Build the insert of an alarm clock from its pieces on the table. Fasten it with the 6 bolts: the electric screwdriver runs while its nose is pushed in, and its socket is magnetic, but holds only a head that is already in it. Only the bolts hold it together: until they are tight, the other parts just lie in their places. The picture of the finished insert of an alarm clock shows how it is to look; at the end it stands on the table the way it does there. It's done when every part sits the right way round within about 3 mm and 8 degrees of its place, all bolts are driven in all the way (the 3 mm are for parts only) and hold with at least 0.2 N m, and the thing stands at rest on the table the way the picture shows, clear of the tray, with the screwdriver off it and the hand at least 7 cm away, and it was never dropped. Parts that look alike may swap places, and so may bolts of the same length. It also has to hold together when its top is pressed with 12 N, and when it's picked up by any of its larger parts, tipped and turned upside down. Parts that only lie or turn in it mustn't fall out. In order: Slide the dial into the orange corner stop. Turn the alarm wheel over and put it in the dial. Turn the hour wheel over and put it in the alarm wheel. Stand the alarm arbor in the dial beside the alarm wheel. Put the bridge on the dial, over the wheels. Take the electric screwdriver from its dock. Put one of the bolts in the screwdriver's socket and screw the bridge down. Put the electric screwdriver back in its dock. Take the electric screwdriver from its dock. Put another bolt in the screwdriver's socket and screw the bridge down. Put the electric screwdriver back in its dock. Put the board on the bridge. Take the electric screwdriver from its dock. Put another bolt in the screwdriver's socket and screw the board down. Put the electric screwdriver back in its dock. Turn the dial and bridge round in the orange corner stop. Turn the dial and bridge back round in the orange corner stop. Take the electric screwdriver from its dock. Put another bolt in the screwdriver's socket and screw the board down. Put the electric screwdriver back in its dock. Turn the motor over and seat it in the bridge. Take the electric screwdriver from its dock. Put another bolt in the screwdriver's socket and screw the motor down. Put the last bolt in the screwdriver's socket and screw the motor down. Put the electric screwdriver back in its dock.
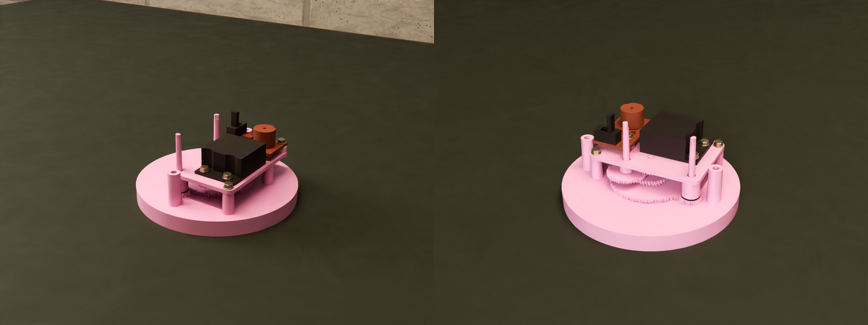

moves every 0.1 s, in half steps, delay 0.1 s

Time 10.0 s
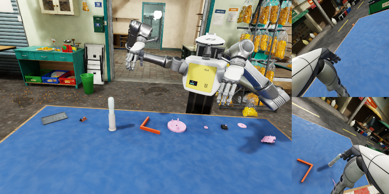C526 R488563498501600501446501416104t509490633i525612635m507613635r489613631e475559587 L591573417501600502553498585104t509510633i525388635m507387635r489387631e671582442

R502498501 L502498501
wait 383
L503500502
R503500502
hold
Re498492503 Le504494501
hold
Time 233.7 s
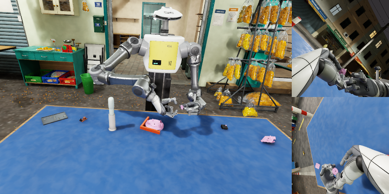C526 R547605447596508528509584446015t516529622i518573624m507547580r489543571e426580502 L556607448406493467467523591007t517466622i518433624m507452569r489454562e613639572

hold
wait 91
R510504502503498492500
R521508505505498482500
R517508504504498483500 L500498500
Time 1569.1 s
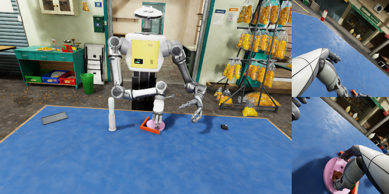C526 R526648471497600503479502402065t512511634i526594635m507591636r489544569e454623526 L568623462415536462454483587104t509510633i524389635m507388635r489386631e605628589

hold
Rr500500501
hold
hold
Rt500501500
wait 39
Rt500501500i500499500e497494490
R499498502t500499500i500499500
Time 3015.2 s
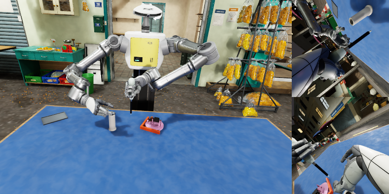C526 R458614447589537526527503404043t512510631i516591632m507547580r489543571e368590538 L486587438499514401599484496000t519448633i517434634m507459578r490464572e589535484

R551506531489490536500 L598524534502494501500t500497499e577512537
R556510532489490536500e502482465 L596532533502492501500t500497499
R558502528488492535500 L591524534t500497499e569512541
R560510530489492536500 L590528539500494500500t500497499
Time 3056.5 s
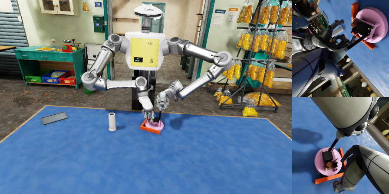C526 R507641473493599513546515412043t512510631i516591632m507547580r489543571e411593503 L530612456507516401599485505000t519448633i517434634m507459578r490464572e624550507

Lt500497499
Lt500497499
Lt500497499
Lt500497499
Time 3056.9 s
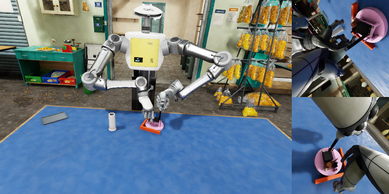C526 R507641473493599513546515412043t512510631i516591632m507547580r489543571e411593503 L530612456507516401599485505000t519448633i517434634m507459578r490464572e624550507

L500506503t500497499
Lt500497499
Lt500497499
L499506502t500497499
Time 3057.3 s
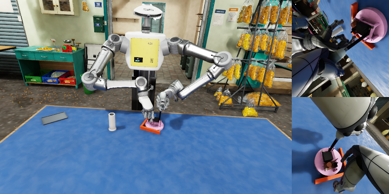C526 R507641473493599513546515412043t512510631i516591632m507547580r489543571e411593503 L530612456507516401599485505000t519448633i517434634m507459578r490464572e624550507

Lt500497499
L499508502t500497499
Lt500497499
L499508504t500497499
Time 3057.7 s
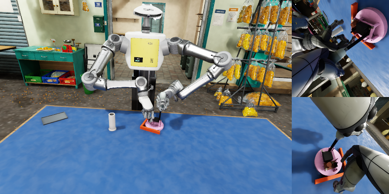C526 R507641473493599513546515412043t512510631i516591632m507547580r489543571e411593503 L530612456507516402599485505000t519448633i517434634m507459578r490464572e624550507

L499510504t500497499
Lt500497499
L500512503t500497499
L500512503t500497499
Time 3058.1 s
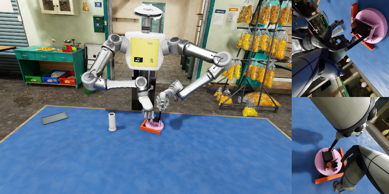C526 R507641473493599513546515412043t512510631i516591632m507547580r489543571e411593503 L530612456507516402599485505000t519448633i517434634m507460578r490464572e624550507

L499512504t500497499
L499514504t500497499
Lt500497499
L499512502t500497499
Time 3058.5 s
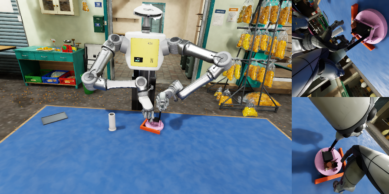C526 R507641473493599513546515412043t512510631i516591632m507547580r489543571e411593503 L530613456507517402599486505000t519448633i517434634m507460578r490464571e624551507

L500512500t500497499
Lt500497499
Lt500497499
Lt500497499
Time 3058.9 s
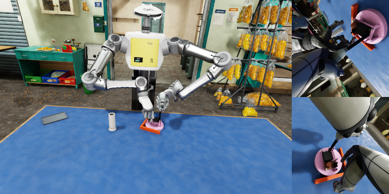C526 R507641473493599513546515412043t512510631i516591632m507547580r489543571e411593503 L530613456507517402599485505000t519448633i517434634m507460578r490464571e624550507

Lt500497499
Lt500497499
Lt500497499
Lt500497499
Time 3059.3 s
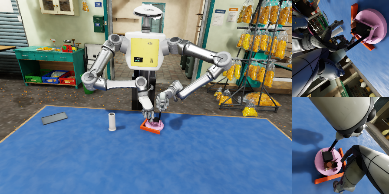C526 R507641473493599513546515412043t512510631i516591632m507547580r489543571e411593503 L530613456508517402599485505000t519448633i517434634m507460577r490465570e623551507

Lt500497499
Lt500497499
Lt500497499
L500512503t500497499
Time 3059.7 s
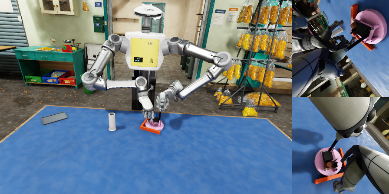C526 R507641473493599513546515412043t512510631i516591632m507547580r489543571e411593503 L530613456507517402599485505000t519448633i517434634m507460578r490464571e624550507

Lt500497499
Lt500497499
L500510503t500497499
Lt500497499
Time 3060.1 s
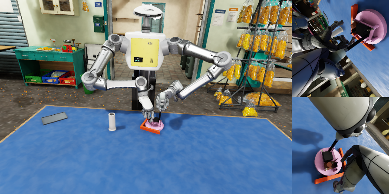C526 R507641473493599513546515412043t512510631i516591632m507547580r489543571e411593503 L530613456507517402599485505000t519448633i517434634m507460578r490464571e624550507

Lt500497499
L500506503t500497499
L500502503t500497499
L500498500t500497499e495500494
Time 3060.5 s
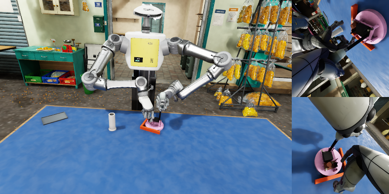C526 R507641473493599513546515412043t512510631i516591632m507547580r489543571e411593503 L530613456507517402599485505000t519448633i517434634m507460578r490464571e624550507

L502494501496498499500t500497499
L502494504496494499500t500497499
L502496504496488499500t500497499
L504500505497486498500t500497499
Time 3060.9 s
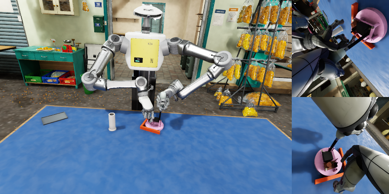C526 R507641473493599513546515412043t512510631i516591632m507547580r489543571e411593503 L531612456509516402599485507000t519448633i517434634m507460578r490464571e624550506

L504500505498486499500t500497499
Lt500497499
L498500503498500499500t500497499
L496500502497506500500t500497499
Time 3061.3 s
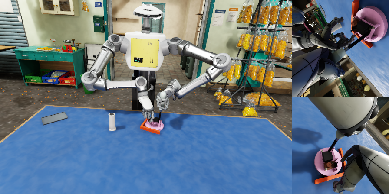C526 R507641473493599513546515412043t512510631i516591632m507547580r489543571e411593503 L532611456517516403598485515000t519448633i517434634m507460578r490464572e622553506

L494500501497508500500t500497499
L497500500498506499500t500497499
Lt500497499
Lt500497499
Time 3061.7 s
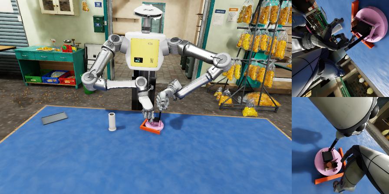C526 R507641473493599513546515412043t512510631i516591632m507547580r489543571e411593503 L531611456513515402598485511000t519448633i517434634m507460578r490464572e623552506

Lt500497499
Lt500497499
Lt500497499
Lt500497499
Lt500497499
Lt500497499
Lt500497499
Lt500497499
Lt500497499
Lt500497499
Lt500497499
Lt500497499
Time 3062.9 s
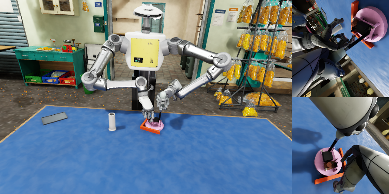C526 R507641473493599513546515412043t512510631i516591632m507547580r489543571e411593503 L531611456513515402598485511000t519448633i517434634m507460578r490464572e623552506

Lt500497499
Lt500497499
Lt500497499
Lt500497499
Lt500497499
Lt500497499
Lt500497499
Lt500497499
Lt500497499
Lt500497499
Lt500497499
Lt500497499
Lt500497499
Lt500497499
Lt500497499
Lt500497499
Lt500497499
Lt500497499
Lt500497499
Lt500497499
Lt500497499
Lt500497499
Lt500497499
Lt500497499
Lt500497499
Lt500497499
Lt500497499
Lt500497499
Lt500497499
Lt500497499
Lt500497499
Lt500497499
Lt500497499
Lt500497499
Lt500497499
Lt500497499
Lt500497499
Lt500497499
Lt500497499
Lt500497499
Lt500497499
Lt500497499
Lt500497499
Lt500497499
Lt500497499
Lt500497499
Lt500497499
Lt500497499
Lt500497499
Lt500497499
Lt500497499
Lt500497499
Lt500497499
Lt500497499
Lt500497499
Lt500497499
Lt500497499
Lt500497499
Lt500497499
Lt500497499
Lt500497499
Lt500497499
Lt500497499
Lt500497499
Lt500497499
Lt500497499
Lt500497499
Lt500497499
Lt500497499
Lt500497499
Lt500497499
Lt500497499
Lt500497499
Lt500497499
Lt500497499
Lt500497499
Lt500497499
Lt500497499
Lt500497499
Lt500497499
Lt500497499
Lt500497499
Lt500497499
Lt500497499
Lt500497499
Lt500497499
Lt500497499
Lt500497499
Lt500497499
Lt500497499
Lt500497499
Lt500497499
Lt500497499
Lt500497499
Lt500497499
Lt500497499
Lt500497499
Lt500497499
Lt500497499
Lt500497499
Lt500497499
Lt500497499
Lt500497499
Lt500497499
Lt500497499
Lt500497499
Lt500497499
Lt500497499
Lt500497499
Lt500497499
Lt500497499
Lt500497499
Lt500497499
Lt500497499
Lt500497499
Lt500497499
Lt500497499
Lt500497499
Lt500497499
Lt500497499
Lt500497499
Lt500497499
Lt500497499
Lt500497499
Lt500497499
Lt500497499
Lt500497499
Lt500497499
Lt500497499
Lt500497499
Lt500497499
Lt500497499
Lt500497499
Lt500497499
Lt500497499
Lt500497499
Lt500497499
Lt500497499
Lt500497499
Lt500497499
Lt500497499
Lt500497499
Lt500497499
Lt500497499
Lt500497499
Lt500497499
Lt500497499
Lt500497499
Lt500497499
Lt500497499
Lt500497499
Lt500497499
Lt500497499
Lt500497499
Lt500497499
Lt500497499
Lt500497499
Lt500497499
Lt500497499
Lt500497499
Lt500497499
Lt500497499
Lt500497499
Lt500497499
Lt500497499
Lt500497499
Lt500497499
Lt500497499
Lt500497499
Lt500497499
Lt500497499
Lt500497499
Lt500497499
Lt500497499
Lt500497499
Lt500497499
Lt500497499
Lt500497499
Lt500497499
Lt500497499
Lt500497499
Lt500497499
Lt500497499
Lt500497499
Lt500497499
Lt500497499
Lt500497499
Lt500497499
Lt500497499
Lt500497499
Lt500497499
Lt500497499
Lt500497499
Lt500497499
Lt500497499
Lt500497499
Lt500497499
Lt500497499
Lt500497499
Lt500497499
Lt500497499
Lt500497499
Lt500497499
Lt500497499
Lt500497499
Lt500497499
Lt500497499
Lt500497499
Lt500497499
Lt500497499
Lt500497499
Lt500497499
Lt500497499
Lt500497499
Lt500497499
Lt500497499
Lt500497499
Lt500497499
Lt500497499
Lt500497499
Lt500497499
Lt500497499
R497500500 Lt500497499
R497506500 Lt500497499
R497512500 Lt500497499
R496518502 Lt500497499
R495522504501502498500 Lt500497499
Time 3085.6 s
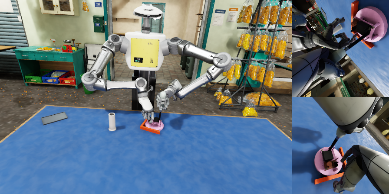C526 R507643473493599513546515412043t512510631i516591632m507547580r489543571e411594504 L531611456513515402598485511000t519448633i517434634m507460578r490464572e623552506

R493522503 Lt500497499
R496518499 Lt500497499
R497514500 Lt500497499
R499512502 Lt500497499
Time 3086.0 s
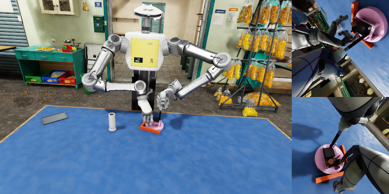C526 R506647472494599514545515412043t512510631i516591632m507547580r489543571e410596506 L531611456513515402598485511000t519448633i517434634m507460578r490464572e623552506

R498512503 Lt500497499
R498514503 Lt500497499
Lt500497499
R497514505i501502502 Lt500497499
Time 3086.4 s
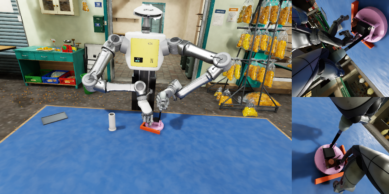C526 R506648472495599512545513412042t512510631i516590631m507547580r489543571e410597506 L531611456513515402598485511000t519448633i517434634m507460578r490464572e623552506

Ri501503502 Lt500497499
Lt500497499
Lt500497499
Ri501504501 Lt500497499
Lt500497499
R498516503i502505501 Lt500497499
Lt500497499
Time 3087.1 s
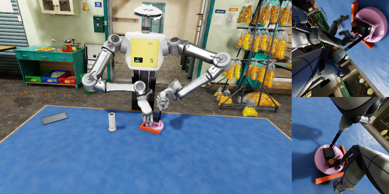C526 R506648472496599511545512412042t512510631i516590632m507547580r489543571e410598507 L531611456513515402598485511000t519448633i517434634m507460578r490464572e623552506

R498518503 Lt500497499
Ri501506502 Lt500497499
Ri501507502 Lt500497499
Lt500497499
Ri501508501 Lt500497499
Ri501509501 Lt500497499
Lt500497499
Ri502510501 L497498500t500497499
L497496500t500497499
L498494499t500497499
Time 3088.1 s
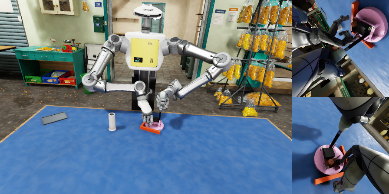C526 R506648472496599511545511412042t512510631i516589633m507547580r489543571e410598507 L531611456513515402598485511000t519448633i517434634m507460578r490464572e623552506

Ri501511500 Lt500497499
L500492500t500497499
Ri501512500 L499490502t500497499
L499490502t500497499
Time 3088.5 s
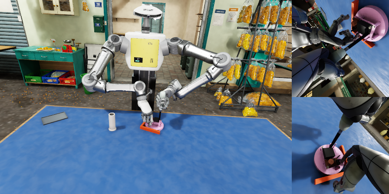C526 R506648472496599511545512412042t512510631i516590632m507547580r489543571e409598507 L531610456513514402598485511000t519448633i517434634m507460578r490464572e623552506

Ri501512501 L499494502t500497499
Ri501512501 L499496502t500497499
Ri501513501 Lt500497499
Lt500497499
Lt500497499
Lt500497499
R499512502i501514500 Lt500497499
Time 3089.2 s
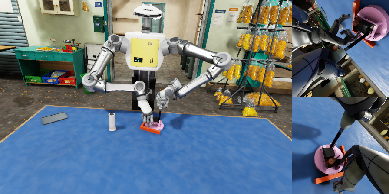C526 R506648472496599511545512412042t512510631i516590632m507547580r489543571e409598507 L531609457513514402598485511000t519448633i517434634m507460578r490464572e623551506

R500500503e505488486 Lt500497499
R500488503i501514500 Lt500497499
R499482502 Lt500497499
R499478502i499496500 Lt500497499
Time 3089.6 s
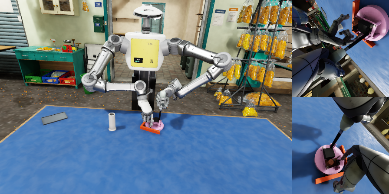C526 R506646472495599513545514412049t512510631i517604633m507547580r489543571e410596505 L531610456513514402598485511000t519448633i517434634m507460578r490464572e623551506

R499486504i499489500 Lt500497499
Ri499489500 Lt500497499
Ri500493500 Lt500497499
Ri500497500 Lt500497499
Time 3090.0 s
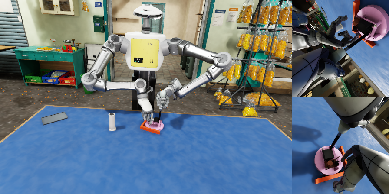C526 R506644473494599513545515412044t512510631i516594633m507547580r489543571e410595504 L531609456513514402598485511000t519448633i517434634m507460578r490464572e623551506

Lt500497499
Lt500497499
Lt500497499
Lt500497499
Lt500497499
Lt500497499
Lt500497499
Lt500497499
Lt500497499
Lt500497499
Lt500497499
Lt500497499
Lt500497499
Lt500497499
Lt500497499
Lt500497499
Lt500497499
Lt500497499
Lt500497499
Lt500497499
Lt500497499
Lt500497499
Lt500497499
Lt500497499
Lt500497499
Lt500497499
Lt500497499
Lt500497499
Lt500497499
Lt500497499
Lt500497499
Lt500497499
Lt500497499
Lt500497499
Lt500497499
Lt500497499
Lt500497499
Lt500497499
Lt500497499
Lt500497499
Lt500497499
Lt500497499
Lt500497499
Lt500497499
Lt500497499
Lt500497499
Lt500497499
Lt500497499
Lt500497499
Lt500497499
Lt500497499
Lt500497499
Lt500497499
Lt500497499
Lt500497499
Lt500497499
Lt500497499
Lt500497499
Lt500497499
Lt500497499
Lt500497499
Lt500497499
Lt500497499
Lt500497499
Lt500497499
Lt500497499
Lt500497499
Lt500497499
Lt500497499
Lt500497499
Lt500497499
Lt500497499
Lt500497499
Lt500497499
Lt500497499
Lt500497499
Lt500497499
Lt500497499
Lt500497499
Lt500497499
Lt500497499
Lt500497499
Lt500497499
Lt500497499
Lt500497499
Lt500497499
Lt500497499
Lt500497499
Lt500497499
Lt500497499
Lt500497499
Lt500497499
Lt500497499
Lt500497499
Lt500497499
Lt500497499
Lt500497499
Lt500497499
Lt500497499
Lt500497499
Lt500497499
Lt500497499
Lt500497499
Lt500497499
Lt500497499
Lt500497499
Lt500497499
Lt500497499
Lt500497499
Lt500497499
Lt500497499
Lt500497499
Lt500497499
Lt500497499
Lt500497499
Lt500497499
Lt500497499
Lt500497499
Lt500497499
Lt500497499
Lt500497499
Lt500497499
Lt500497499
Lt500497499
Lt500497499
Lt500497499
Lt500497499
Lt500497499
Lt500497499
Lt500497499
Lt500497499
Lt500497499
Lt500497499
Lt500497499
Lt500497499
Lt500497499
Lt500497499
Lt500497499
Lt500497499
Lt500497499
Lt500497499
Lt500497499
Lt500497499
Lt500497499
Lt500497499
Lt500497499
Lt500497499
Lt500497499
Lt500497499
Lt500497499
Lt500497499
Lt500497499
Lt500497499
Lt500497499
Lt500497499
Lt500497499
Lt500497499
Lt500497499
Lt500497499
Lt500497499
Lt500497499
Lt500497499
Lt500497499
Lt500497499
Lt500497499
Lt500497499
Lt500497499
Lt500497499
Lt500497499
Lt500497499
Lt500497499
Lt500497499
Lt500497499
Lt500497499
Lt500497499
Lt500497499
Lt500497499
Lt500497499
Lt500497499
Lt500497499
Lt500497499
Lt500497499
Lt500497499
Lt500497499
Lt500497499
Lt500497499
Lt500497499
Lt500497499
Lt500497499
Lt500497499
Lt500497499
Lt500497499
Lt500497499
Lt500497499
Lt500497499
Lt500497499
Lt500497499
Lt500497499
Lt500497499
Lt500497499
Lt500497499
Lt500497499
Lt500497499
Lt500497499
Lt500497499
Lt500497499
Lt500497499
Lt500497499
Lt500497499
Lt500497499
Lt500497499
Lt500497499
Lt500497499
Lt500497499
Lt500497499
Lt500497499
Lt500497499
Lt500497499
Lt500497499
Lt500497499
Lt500497499
Lt500497499
Lt500497499
Lt500497499
Lt500497499
Lt500497499
Lt500497499
Lt500497499
Lt500497499
Lt500497499
Lt500497499
Lt500497499
Lt500497499
Lt500497499
Lt500497499
Lt500497499
Lt500497499
Lt500497499
Lt500497499
Lt500497499
Lt500497499
Lt500497499
Lt500497499
Lt500497499
Lt500497499
Lt500497499
Lt500497499
Lt500497499
Lt500497499
Lt500497499
Lt500497499
Lt500497499
Lt500497499
Lt500497499
Lt500497499
Lt500497499
Lt500497499
Lt500497499
Lt500497499
Lt500497499
Lt500497499
Lt500497499
Lt500497499
Lt500497499
Lt500497499
Lt500497499
Lt500497499
Lt500497499
Lt500497499
Lt500497499
Lt500497499
Lt500497499
Lt500497499
Lt500497499
Lt500497499
Lt500497499
Lt500497499
Lt500497499
Lt500497499
Lt500497499
Lt500497499
Lt500497499
Lt500497499
Lt500497499
Lt500497499
Lt500497499
Lt500497499
Lt500497499
Lt500497499
Lt500497499
Lt500497499
Lt500497499
Lt500497499
Lt500497499
Lt500497499
Lt500497499
Lt500497499
Lt500497499
Lt500497499
Lt500497499
Lt500497499
Lt500497499
Lt500497499
Lt500497499
Lt500497499
Lt500497499
Lt500497499
Lt500497499
Lt500497499
Lt500497499
Lt500497499
Lt500497499
Lt500497499
Lt500497499
Lt500497499
Lt500497499
Lt500497499
Lt500497499
Lt500497499
Lt500497499
Lt500497499
Lt500497499
Lt500497499
Lt500497499
Lt500497499
Lt500497499
Lt500497499
Lt500497499
Lt500497499
Lt500497499
Lt500497499
Lt500497499
Lt500497499
Lt500497499
Lt500497499
Lt500497499
Lt500497499
Lt500497499
Lt500497499
Lt500497499
Lt500497499
Lt500497499
Lt500497499
Lt500497499
Lt500497499
Lt500497499
Lt500497499
Lt500497499
Lt500497499
Rt500499501i500501501 Lt500497499
R499494502t499495502i500505503 L499494502t500497499
R499488502t499493502i500507503 L500490500t500497499e498486496
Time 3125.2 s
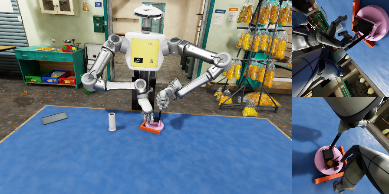C526 R506644473494599514545515412044t512510632i516592633m507547580r489543571e410595504 L531610456513514402598485511000t519448633i517434634m507460578r490464572e623551506

R498480503 L501482498t500497499
R498474503 L498472499t500497499
R490466500 L493460500t500497499
R480458498 L484452501t500497499
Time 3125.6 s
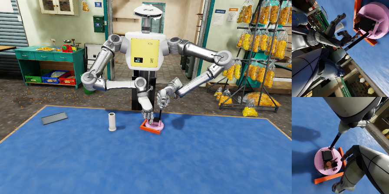C526 R506641473494599514545515412054t511503634i516599636m507547580r489543571e410593503 L531606456513514402598485511000t519448633i517434634m507460578r490464572e624548506

R460448494 L465446498t500497499e480468479
R445440491e451456493 L444446493501502498500t500497499
R432436486 L428450491501504498500t500497499e452476457
R423438485e434452503 L420458493503504500500t500497499
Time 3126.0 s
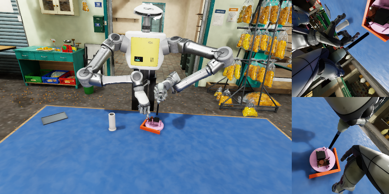C526 R499630471494599513545514412054t511503634i516599636m507547580r489543571e403586502 L524596454512514402598484510000t519448633i517434634m507460578r490464572e620542502

R418438482 L411462491501506498500t500497499e429484448
R411450481 L404476491501506498500t500497499
R404460480 L399476488500506500500t500497499e413492449
R402476483502500501500 L400482486501506498500t500497499
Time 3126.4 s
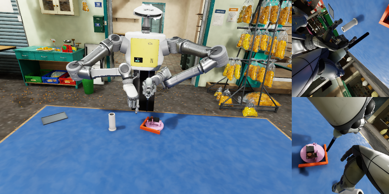C526 R481618467494599513545514412054t511503634i516599636m507547580r489543571e387575505 L506589451509514401598483506000t519448633i517434634m507460578r490464572e605540492

R401482482 L404482484503506500500t500497499e416490463
R400482479 L404478484502506501500t500497499
R402486480 L404486487500506500500t500497499e416492473
R401488482e443460550 L403494488503506500500t500497499
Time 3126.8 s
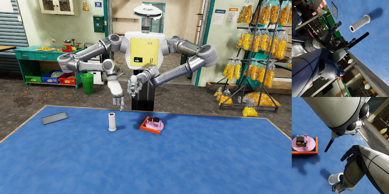C526 R460613462494599514545515412054t511503634i516599636m507547580r489543571e371566516 L484585447505514401598482503000t519448633i517434634m507460578r490464572e586538483

R400484479 L404502487503506500500t500497499
R401482477 L410508486501506498500t500497499
R404492480 L426518487503506500500t500497499
R407496479 L441512490502506501500t500497499e451516497
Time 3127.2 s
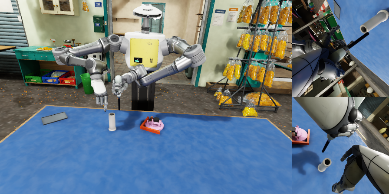C526 R438611457494599514545515412054t511503634i516599636m507547580r489543571e359557527 L463586444502515401598481499000t519448633i517434634m507460578r490464572e567539479

R413512481 L465510495t500497499
R415530485 L486506500t500497499
R422544487 Lt500497499
R429546487 Lt500497499
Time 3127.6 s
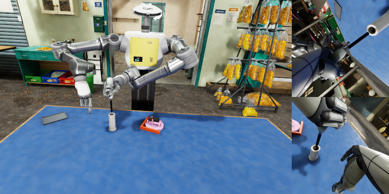C526 R418614452494599514545515412054t511503634i516599636m507547580r489543571e353551536 L453589442500515401598481497000t519448633i517434634m507460578r490464572e559542478

R444540490 Lt500497499
R461528492 Lt500497499
R478516497 Lt500497499
R493504500 Lt500497499
